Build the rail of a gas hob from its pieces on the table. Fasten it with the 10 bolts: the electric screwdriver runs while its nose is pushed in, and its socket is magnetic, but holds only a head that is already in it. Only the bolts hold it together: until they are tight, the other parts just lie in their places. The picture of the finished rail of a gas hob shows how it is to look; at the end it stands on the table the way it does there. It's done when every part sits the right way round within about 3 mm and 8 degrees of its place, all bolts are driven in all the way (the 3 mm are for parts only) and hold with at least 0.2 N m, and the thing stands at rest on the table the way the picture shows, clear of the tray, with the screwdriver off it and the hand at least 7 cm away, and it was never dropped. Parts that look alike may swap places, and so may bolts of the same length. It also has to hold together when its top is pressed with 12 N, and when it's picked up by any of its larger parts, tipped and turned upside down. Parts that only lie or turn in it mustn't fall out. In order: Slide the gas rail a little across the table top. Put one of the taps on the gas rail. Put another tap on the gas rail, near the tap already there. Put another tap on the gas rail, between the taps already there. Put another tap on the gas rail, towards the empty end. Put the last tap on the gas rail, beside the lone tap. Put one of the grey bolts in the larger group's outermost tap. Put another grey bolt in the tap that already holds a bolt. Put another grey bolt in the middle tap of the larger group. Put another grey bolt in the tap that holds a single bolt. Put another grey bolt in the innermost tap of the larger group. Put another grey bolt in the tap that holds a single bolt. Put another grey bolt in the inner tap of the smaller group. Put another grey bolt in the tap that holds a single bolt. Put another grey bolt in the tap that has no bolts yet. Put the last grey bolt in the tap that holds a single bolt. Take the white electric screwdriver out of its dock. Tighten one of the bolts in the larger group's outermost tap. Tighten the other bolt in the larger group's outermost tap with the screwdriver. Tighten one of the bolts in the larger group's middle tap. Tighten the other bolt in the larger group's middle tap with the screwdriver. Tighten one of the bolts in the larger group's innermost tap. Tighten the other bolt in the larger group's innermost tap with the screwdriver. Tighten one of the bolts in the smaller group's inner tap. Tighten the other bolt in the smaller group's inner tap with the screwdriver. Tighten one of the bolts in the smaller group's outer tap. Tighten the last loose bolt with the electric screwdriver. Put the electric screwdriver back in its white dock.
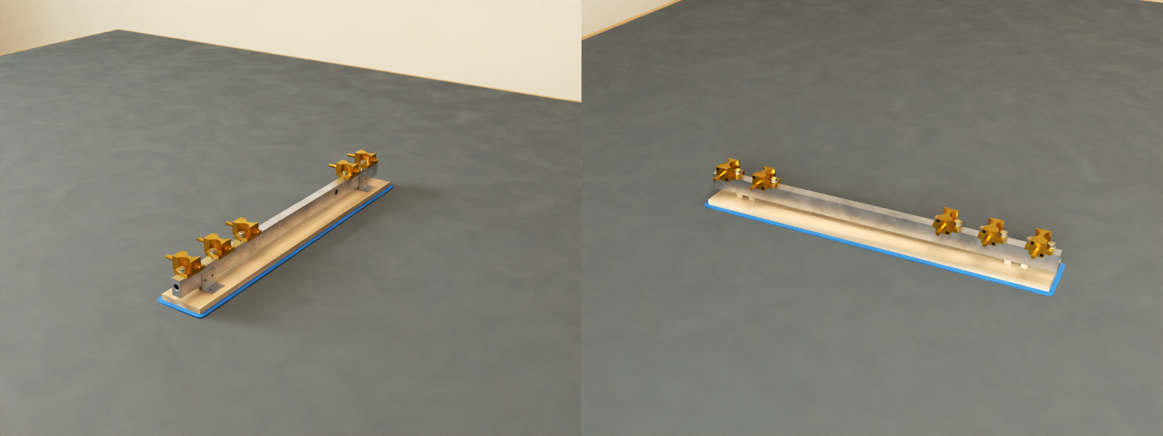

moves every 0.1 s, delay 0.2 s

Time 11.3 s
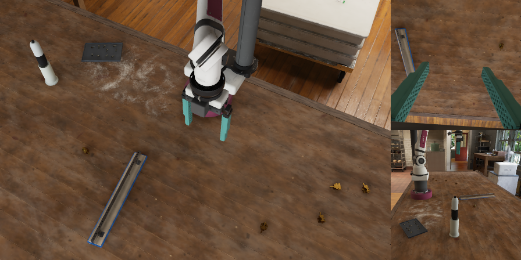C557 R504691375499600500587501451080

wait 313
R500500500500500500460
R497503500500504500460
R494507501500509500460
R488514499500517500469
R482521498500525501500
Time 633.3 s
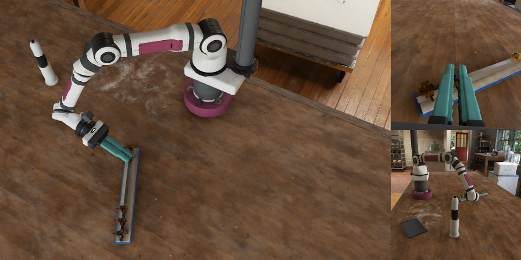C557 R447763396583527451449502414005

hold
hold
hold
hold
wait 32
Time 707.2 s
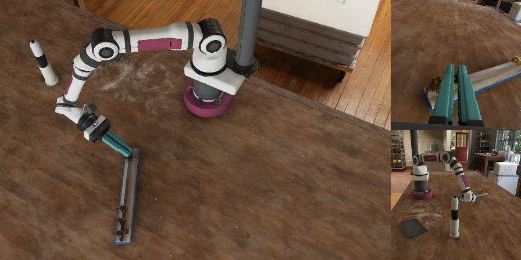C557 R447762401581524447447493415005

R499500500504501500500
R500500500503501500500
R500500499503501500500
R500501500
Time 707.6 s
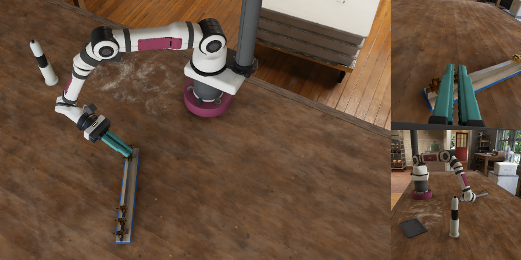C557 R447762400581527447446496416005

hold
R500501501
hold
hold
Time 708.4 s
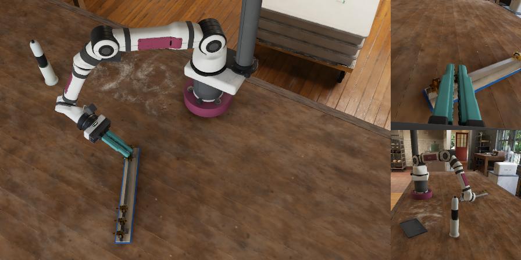C557 R447762400581527447446498416005

hold
hold
hold
hold
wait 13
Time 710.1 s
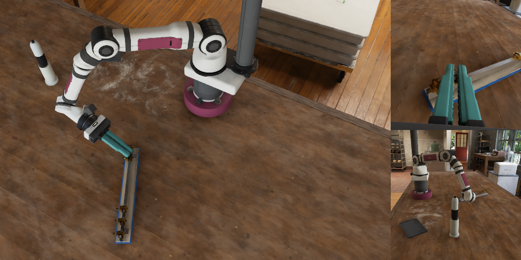C557 R447762400581527447446498416005

hold
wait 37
R500501501
hold
R500500500
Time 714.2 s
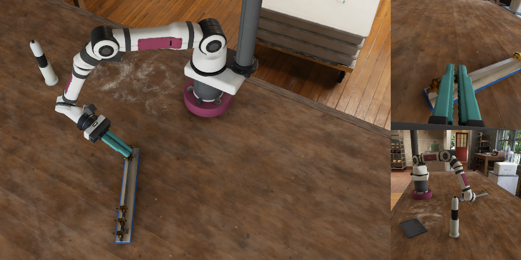C557 R447762400580527447446498416005

R500499500
R500499501
hold
R499500501
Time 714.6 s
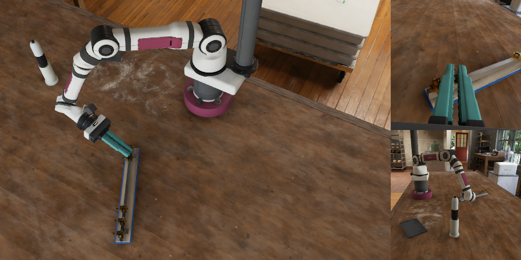C557 R447762401580528447446498416005

hold
hold
hold
hold
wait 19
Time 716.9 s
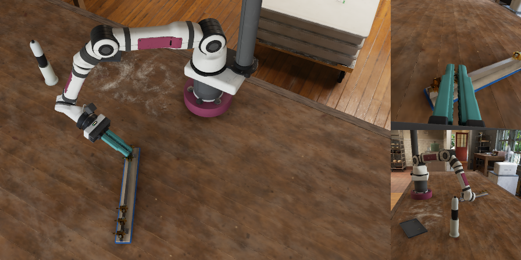C557 R447762401580528447446498416005

hold
hold
hold
hold
hold
hold
hold
hold
hold
hold
hold
hold
hold
hold
hold
hold
hold
R500500499
R500501499
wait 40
R500501500
hold
hold
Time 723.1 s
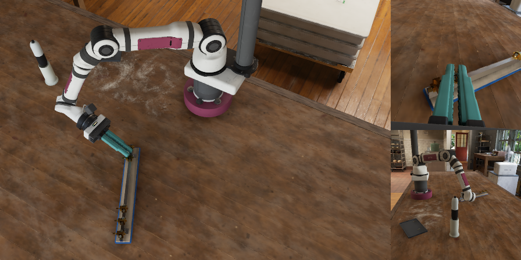C557 R447762401580528447446498416005

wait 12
R501500500
hold
hold
hold
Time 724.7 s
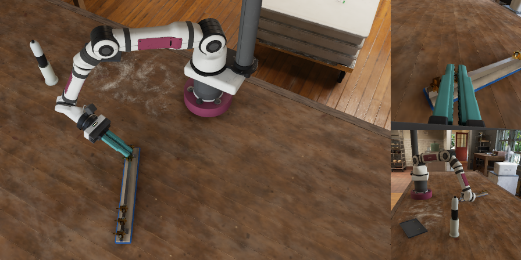C557 R447763401580528447446498416005

hold
hold
hold
R500500500500500500514
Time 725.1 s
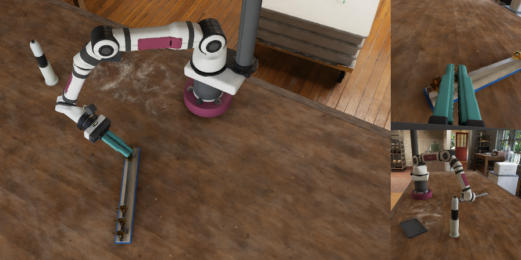C557 R447763401580528447446498416005

R500500500500500500505
hold
hold
hold
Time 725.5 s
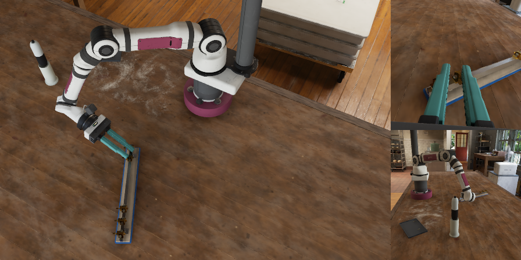C557 R447763401580528447446498416019

hold
hold
hold
hold
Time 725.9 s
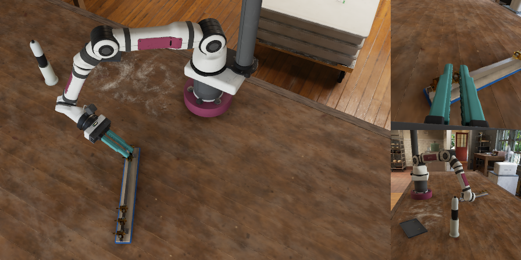C557 R447763401580528447446498416010

hold
hold
hold
hold
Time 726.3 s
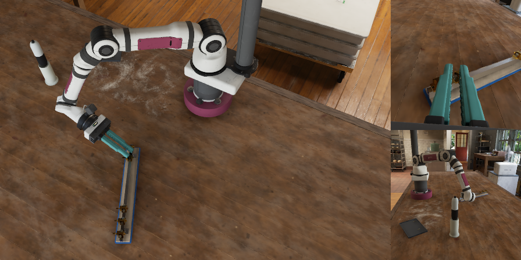C557 R447763401580528447446498416010

hold
hold
hold
hold
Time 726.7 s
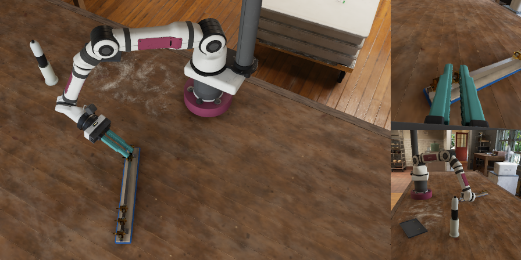C557 R447763401580528447446498416010

hold
hold
hold
hold
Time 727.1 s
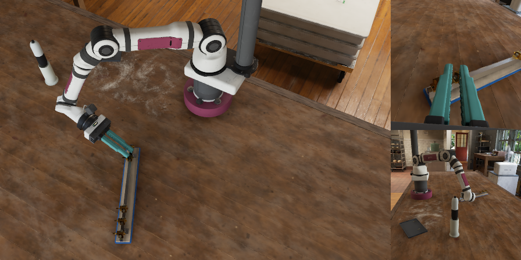C557 R447763401580528447446498416010

hold
hold
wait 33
R500498500
R499495502500500501500
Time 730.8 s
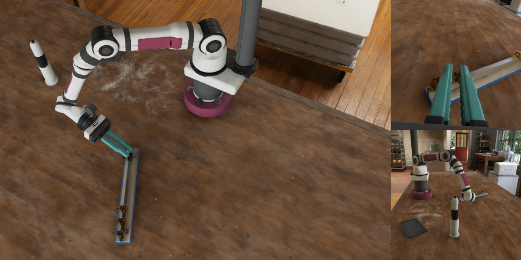C557 R447763401580528447446498416010

R497490506501500502500
R494488513503501503500
R491491523506501504500
R487495533508502506500
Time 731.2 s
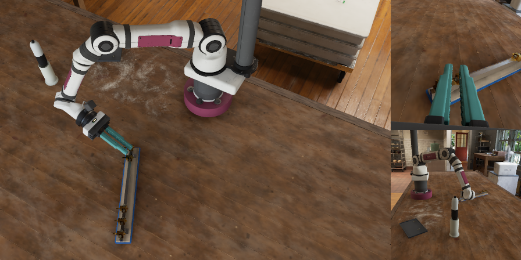C557 R446759404579531447445498416010

R483499540510503508500
R480502544512503509500
R480504544513503509500
R480504543513504509500
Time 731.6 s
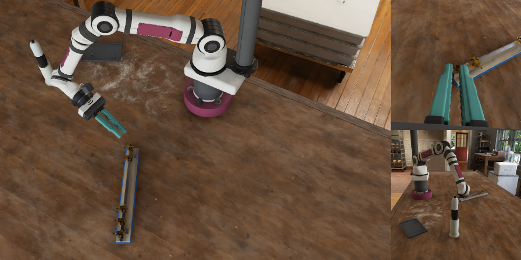C557 R438758420572547449441503419010

R481504546513505509500
R481504548513506509500
R481505547513506510500
R481506546513506510500
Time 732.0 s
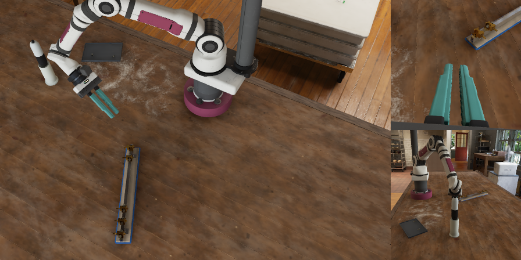C557 R430759440560565454433509426010

R480505546513506509500
R479504546514507509500
R480504546514508510500
R481503546513508510500
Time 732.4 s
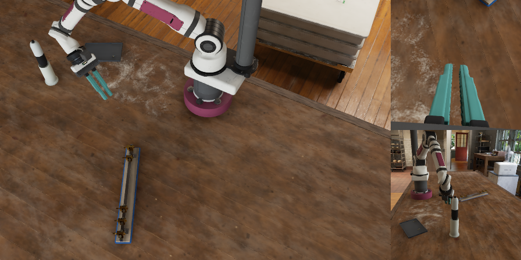C557 R421761460546580462425513436010

R481502545513508510500
R482501544513508510500
R481502543513508510500
R480503544513509510500
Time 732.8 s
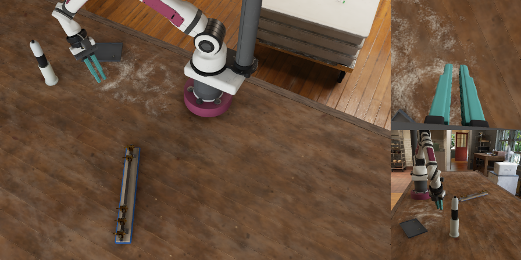C557 R414762479529592473415512448010

R480503546513509510500
R481503547513509510500
R483505544512509510500
R484506538511508509500
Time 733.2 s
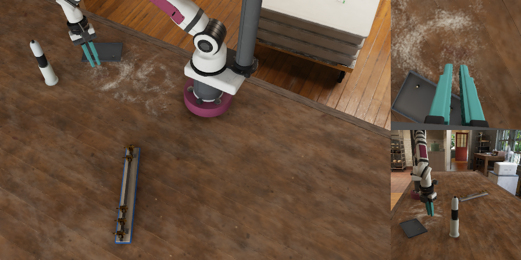C557 R405764499513598487408507462010

R486508529509506507500
R490509521507504505500
R495508511504502503500
R498506504
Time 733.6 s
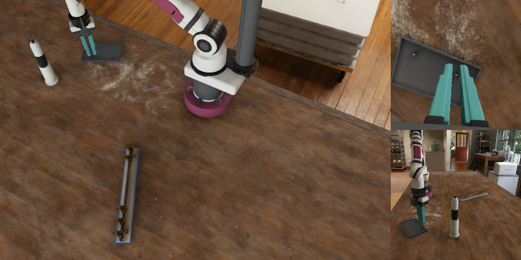C557 R400767512502600500404502472010

hold
hold
hold
hold
hold
